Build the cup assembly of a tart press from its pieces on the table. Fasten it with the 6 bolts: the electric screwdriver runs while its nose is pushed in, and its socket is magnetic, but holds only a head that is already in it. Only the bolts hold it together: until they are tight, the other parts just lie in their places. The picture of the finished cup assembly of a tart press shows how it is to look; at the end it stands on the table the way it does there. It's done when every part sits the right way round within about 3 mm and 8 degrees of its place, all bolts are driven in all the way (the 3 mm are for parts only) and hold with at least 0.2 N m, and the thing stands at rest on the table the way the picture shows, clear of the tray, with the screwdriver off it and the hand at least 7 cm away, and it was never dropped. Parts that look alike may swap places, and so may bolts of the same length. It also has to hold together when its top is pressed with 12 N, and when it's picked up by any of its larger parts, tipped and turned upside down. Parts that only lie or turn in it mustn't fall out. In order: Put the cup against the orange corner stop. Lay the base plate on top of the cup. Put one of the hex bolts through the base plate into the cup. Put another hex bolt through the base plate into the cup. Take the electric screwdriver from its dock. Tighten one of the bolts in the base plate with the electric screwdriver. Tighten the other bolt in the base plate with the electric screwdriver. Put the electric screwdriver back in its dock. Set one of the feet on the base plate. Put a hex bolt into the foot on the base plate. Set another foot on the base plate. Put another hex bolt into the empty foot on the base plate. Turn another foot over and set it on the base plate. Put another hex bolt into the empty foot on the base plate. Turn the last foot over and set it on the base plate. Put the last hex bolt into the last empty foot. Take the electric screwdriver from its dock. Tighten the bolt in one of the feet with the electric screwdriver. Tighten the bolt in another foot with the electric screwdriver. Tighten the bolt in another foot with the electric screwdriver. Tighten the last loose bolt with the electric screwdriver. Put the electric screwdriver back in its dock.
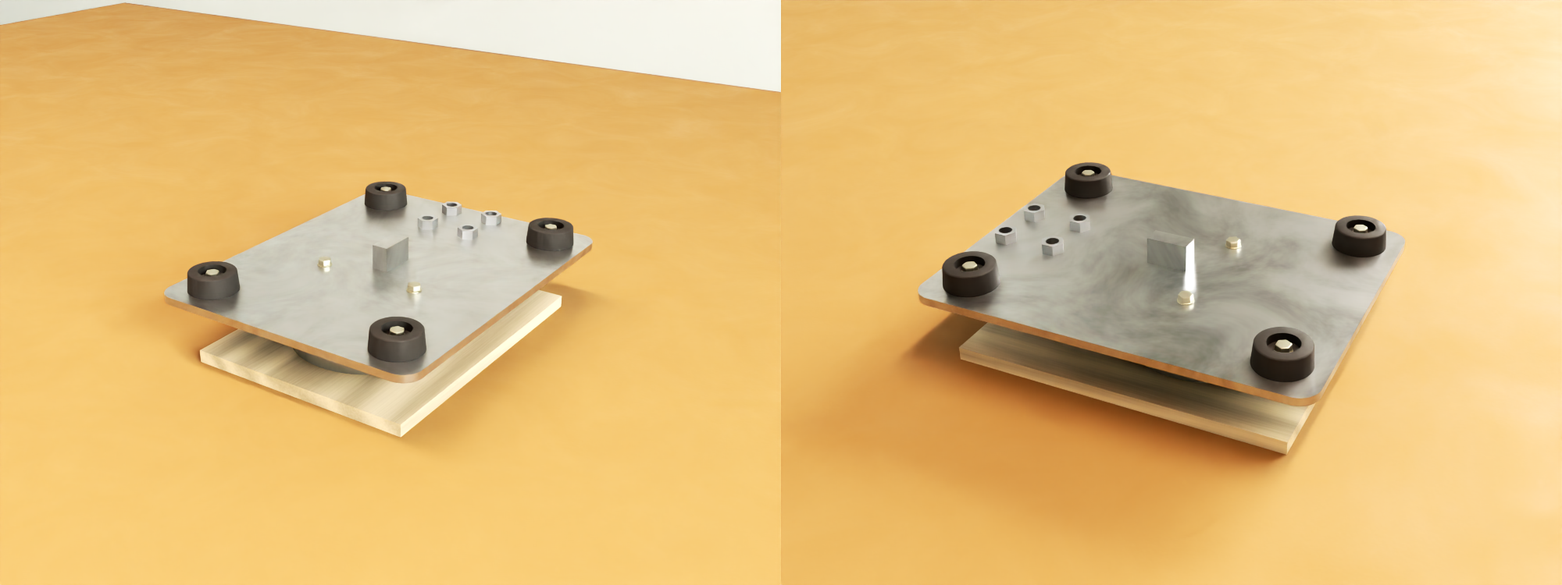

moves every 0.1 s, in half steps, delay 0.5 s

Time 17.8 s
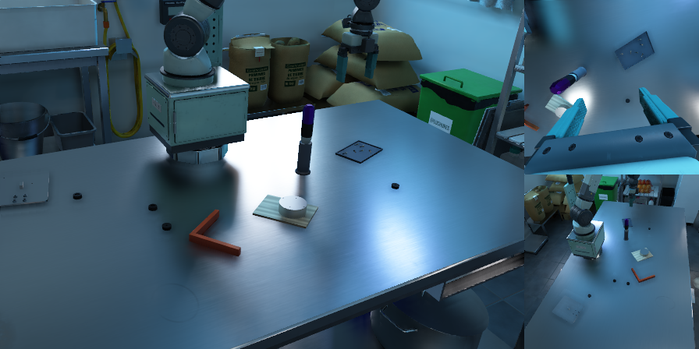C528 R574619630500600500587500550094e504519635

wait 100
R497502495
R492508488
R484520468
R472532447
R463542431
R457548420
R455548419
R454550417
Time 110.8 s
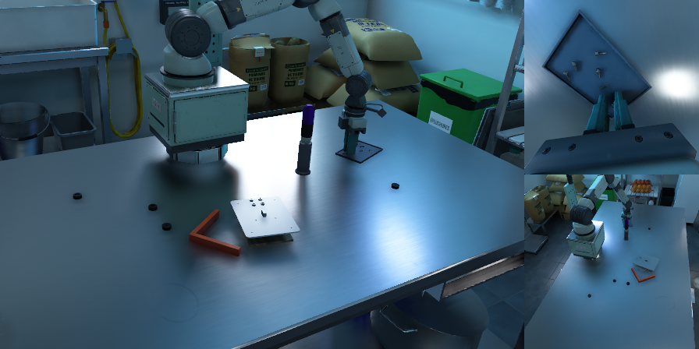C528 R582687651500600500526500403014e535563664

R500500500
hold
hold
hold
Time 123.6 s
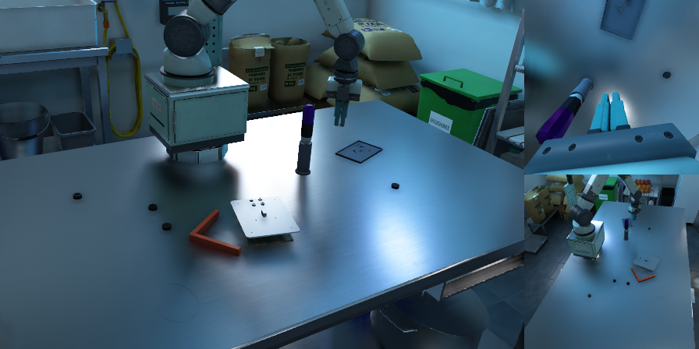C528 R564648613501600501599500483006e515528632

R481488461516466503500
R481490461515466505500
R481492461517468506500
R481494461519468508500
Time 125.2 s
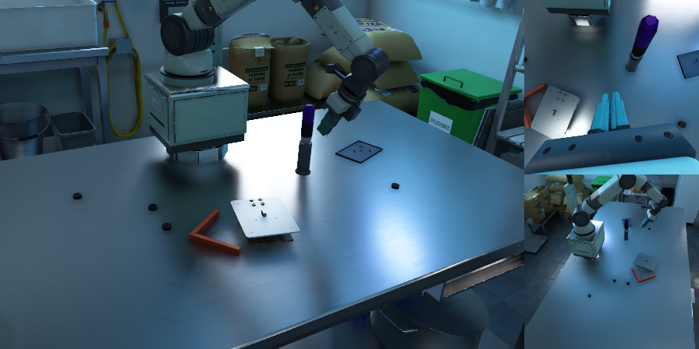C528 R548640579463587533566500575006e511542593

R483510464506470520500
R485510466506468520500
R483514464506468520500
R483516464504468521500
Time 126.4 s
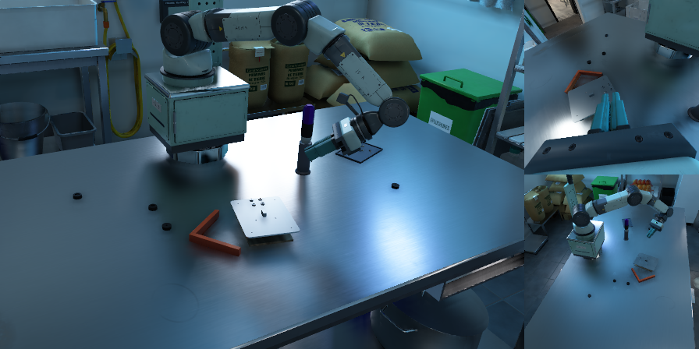C528 R536647555416554501501500600006e526572590

R481526461494466517500
R481530461493466515500
R481530461493466513500
R483532462494464511500
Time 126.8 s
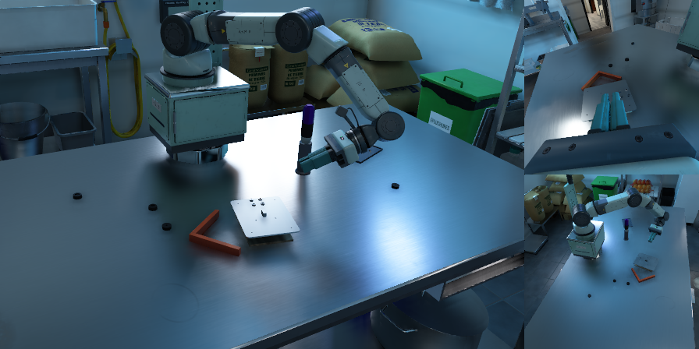C528 R532652547411541478476500597006e529577592

R483536462492464511500
R483538464492468509500
R486538469494472507500
R490532478495480503500
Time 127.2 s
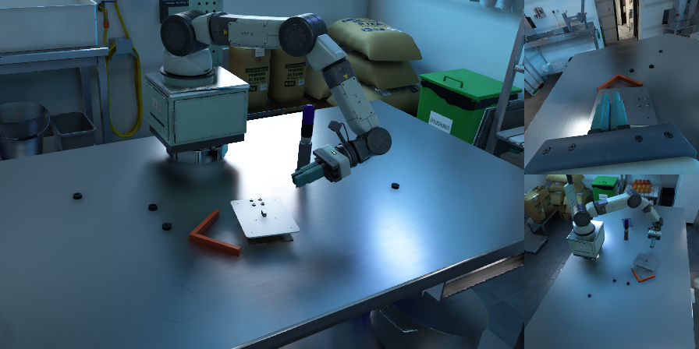C528 R528658539416529455453500588006e531581595

R494526489498490502500
R499520496500496500500
R498512498
R498506500
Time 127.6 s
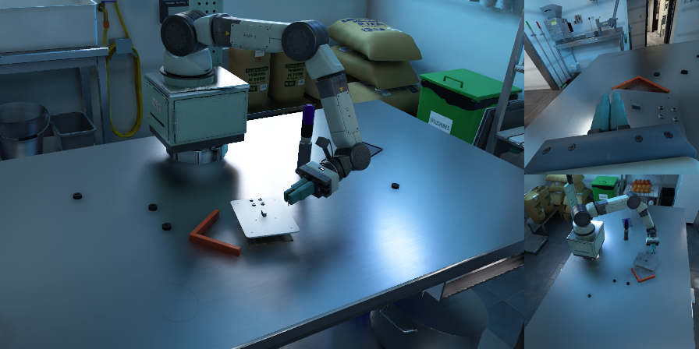C528 R524666530428520433432500573006e533585597

R500502500
hold
hold
hold
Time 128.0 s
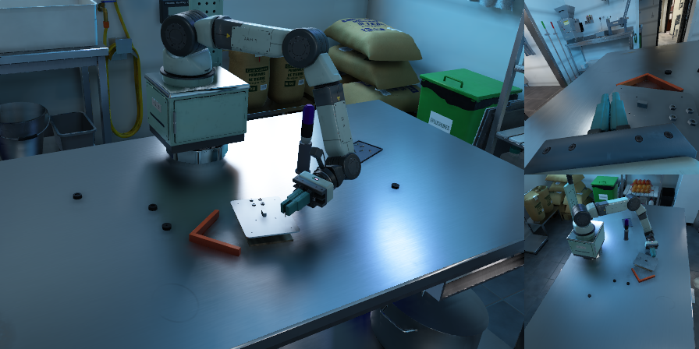C528 R523671528433518428427500568006e534590598

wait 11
R493502505
R485502511e498492498
R478506518
R473510523
R480510516
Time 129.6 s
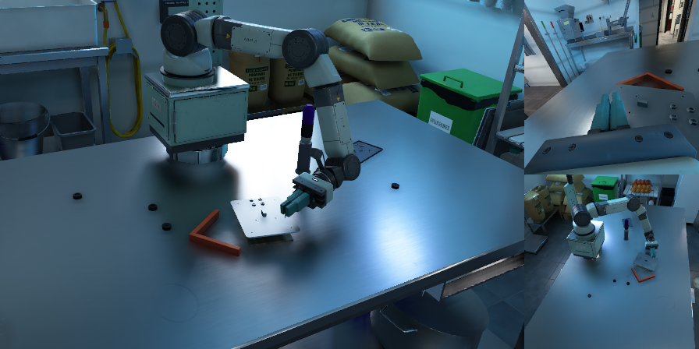C528 R523672528433518428427500568006e534590598

R493508507
R498504502
hold
hold
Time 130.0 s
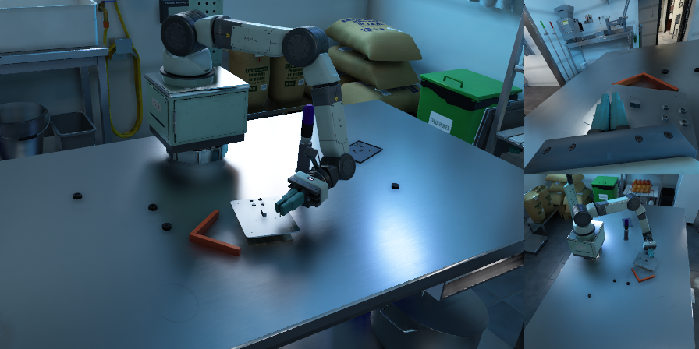C528 R519673531433518428427500568006e534589598

R500500500
hold
hold
hold
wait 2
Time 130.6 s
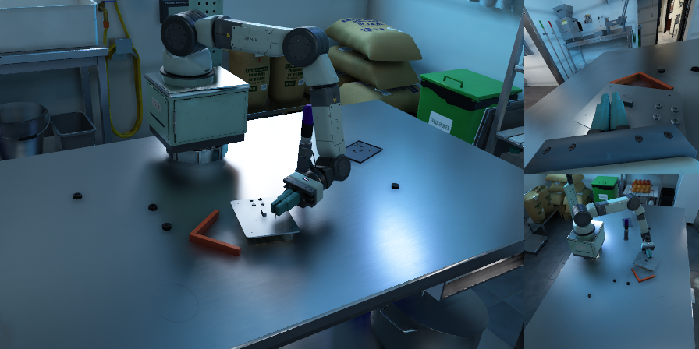C528 R518674532433518428427500568006e534589598

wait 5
R500502500
R500504500
R500506500
hold
R500504500
R500504500
R500506500
hold
R500504500
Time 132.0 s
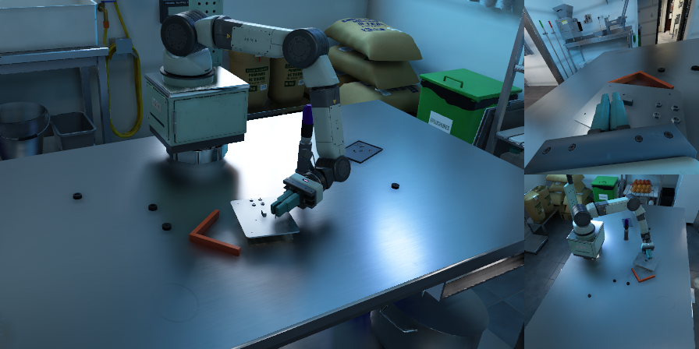C528 R518675532433518428427500568006e534590598

hold
R500502500
hold
hold
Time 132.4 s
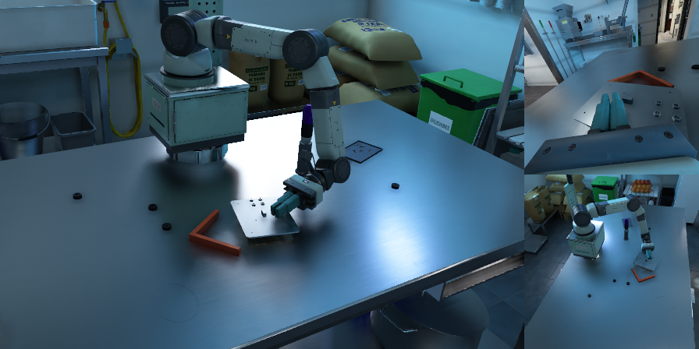C528 R518676532433518428427500568006e534591598

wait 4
R500500500500500500515
R500500500500500500512
hold
hold
hold
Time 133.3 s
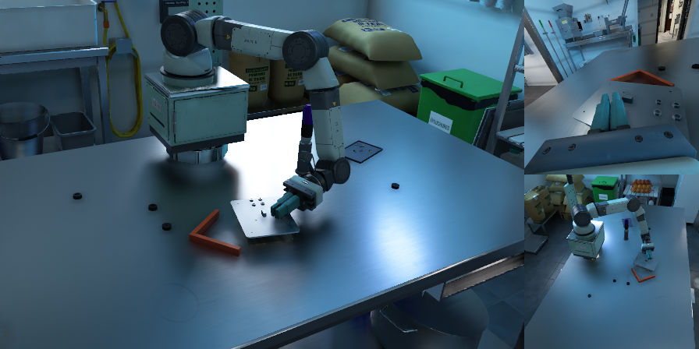C528 R518676532433518428427500568006e534591598

hold
hold
hold
hold
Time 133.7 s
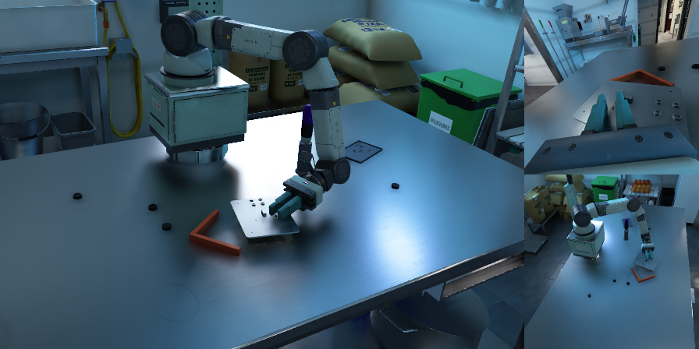C528 R518676532433518428427500568018e534591598

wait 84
R500496500
R500488500
R500478500
R502468500
R505460503500496500500
R513458507500492498500
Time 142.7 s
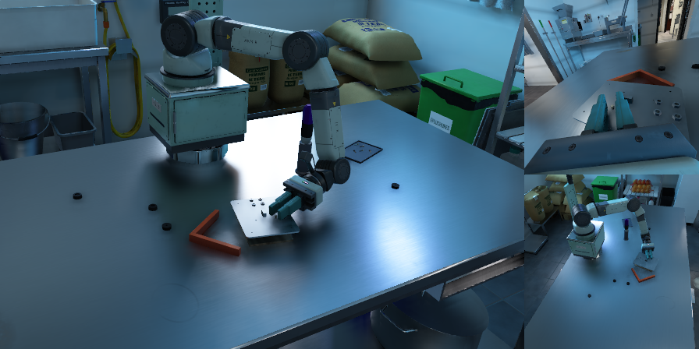C528 R518676532433518428427500568018e534591598

R526450512503486496500
R543438521507478495500
R557428530509470494500
R561430533511468494500
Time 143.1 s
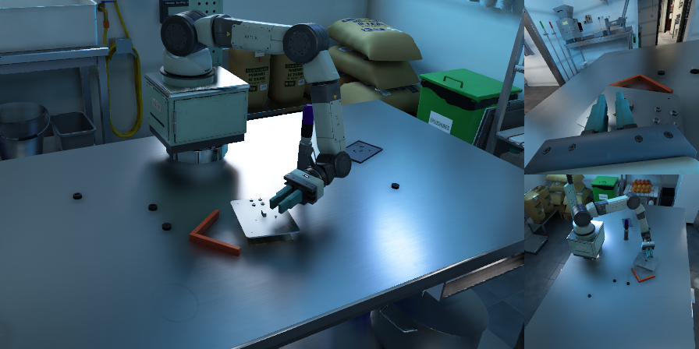C528 R518671533433518428427500568018e534587599

R564434538511466494500
R561440539513466495500e473416533
R561444539515466495500
R559450541515466495500
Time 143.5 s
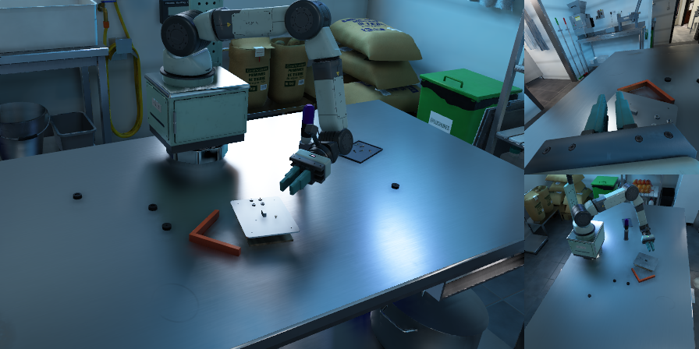C528 R525658536444522420418500557018e534573604

R559456543517466495500
R556460544519468496500
R552462544519468498508
R551466547518466500500
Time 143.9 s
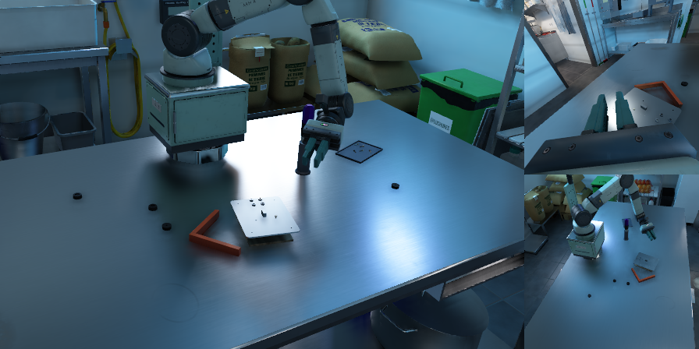C528 R539644544468533411406500534018e530553614

R549472549520468500500
R549476551520470500500
R547480551520468502500
R548484553522466504500
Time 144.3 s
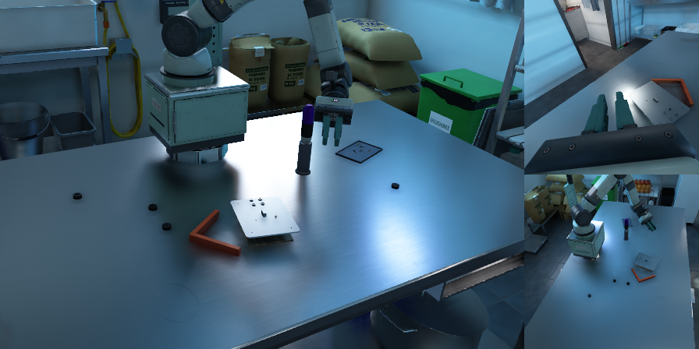C528 R552635554492545411400500509018e522538619

R546488554521468506500
R542492556519470506500
R540496555519470506500
R539498557521468508500
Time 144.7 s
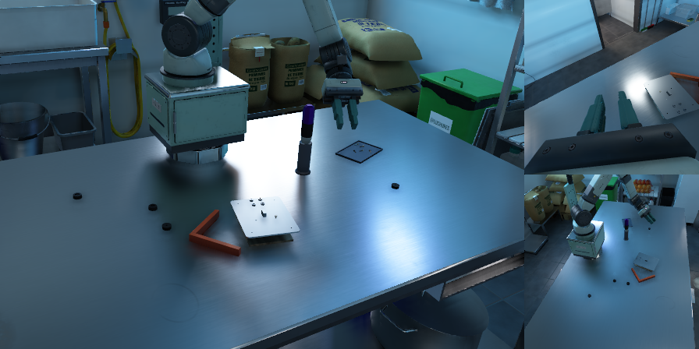C528 R563629565513558420401500485026e513527622

R539502559520468510500
R538506561518468512500
R536510561518468512500
R532514564518468514500
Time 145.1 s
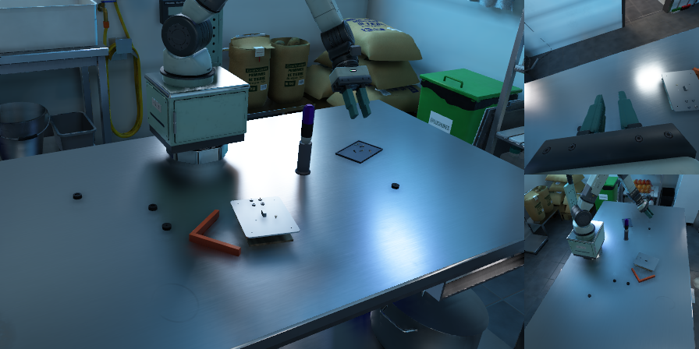C528 R572626577527570434408500461026e506522623

R529518565515468515500
R531522566515468515500
R529528565513468515500
R527532569513468515500
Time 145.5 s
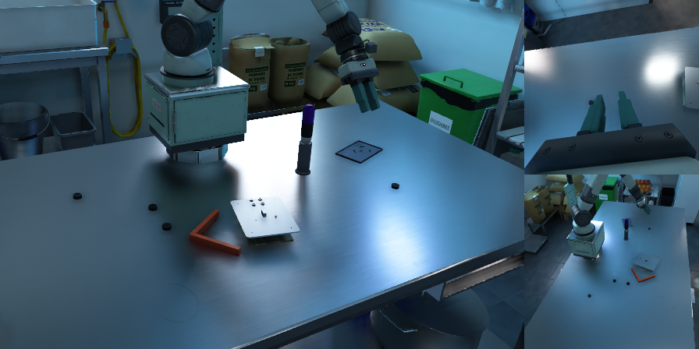C528 R581627590535581453420500440026e504521622

R524536570513468517500
R522538570511468517500
R521544574509466518500
R519548573507468518500
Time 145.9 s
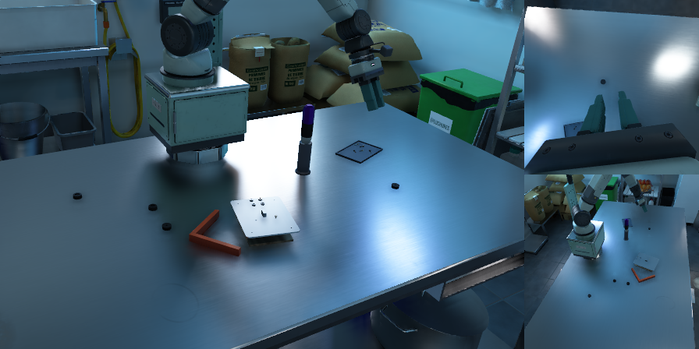C528 R588631604535589471436500423026e506524616

R515552577507468516500
R514556579505466515500
R512562578503466517500
R510566580503466517500
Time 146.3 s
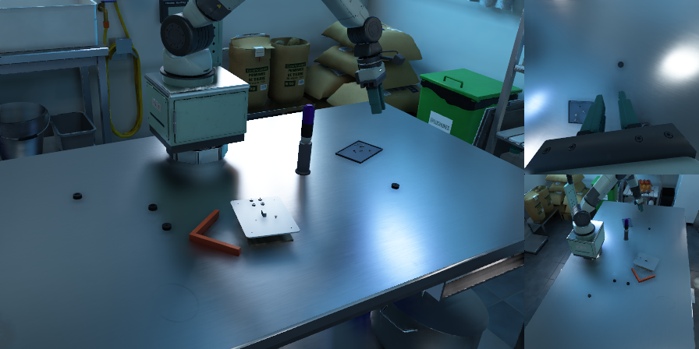C528 R593639620528595487457500410026e513533610

R508568581503468515500
R506572581501468513500
R503574574500470510500
R499578571498470510500
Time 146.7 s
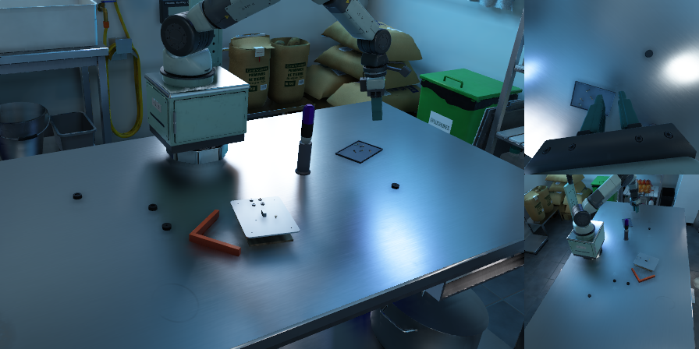C528 R597651636517598496481500402026e524546610

R498572559498474508500
R497562544499482506500
R499546526500490502500
R499534514
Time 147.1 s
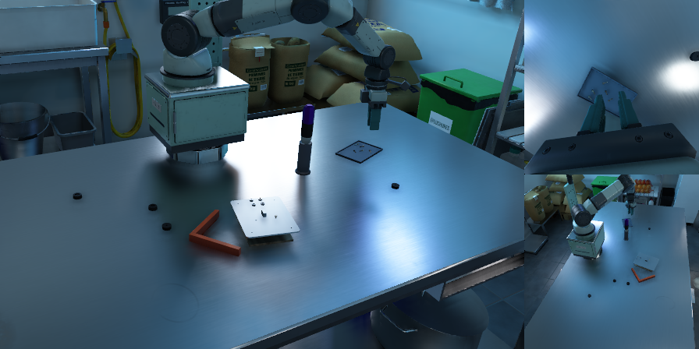C528 R599667654506600501506500400026e535562617

R502520502
R500510500
R500504500
hold
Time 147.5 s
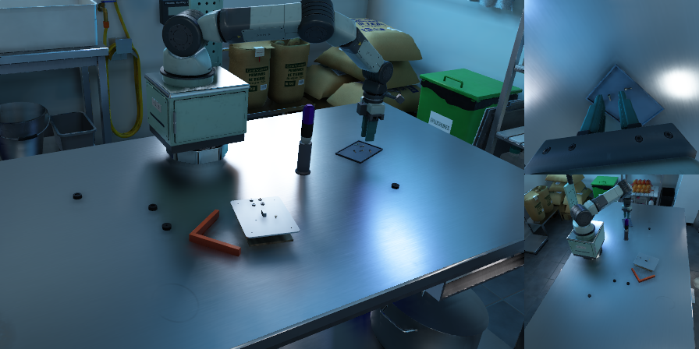C528 R598681666500600500523500403026e541577626

hold
hold
hold
hold
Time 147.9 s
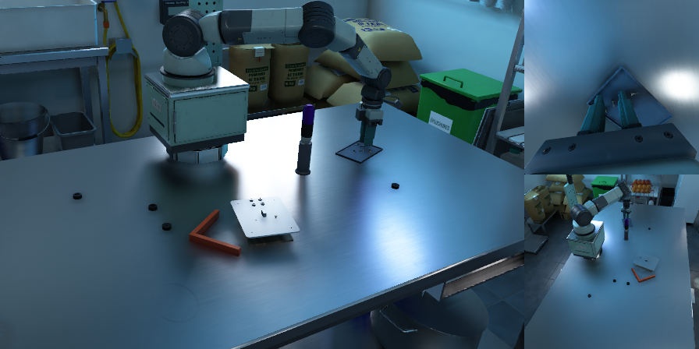C528 R598685667500600500524500403026e542581628

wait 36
R502500500500498500487
R502502498
R502504498500500500500
hold
hold
R500502500
R502504500
